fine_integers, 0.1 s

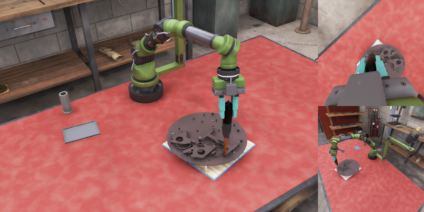R 585 10 245, 20 -10 -97, -46 -89 -1, 28. Camera 1238 -579 917, -72 37 -59, 50 87 -6
58486,970,24535,29893,-7277,3421,2843

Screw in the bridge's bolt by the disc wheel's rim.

58496,1383,24727,29756,-7178,3488,0
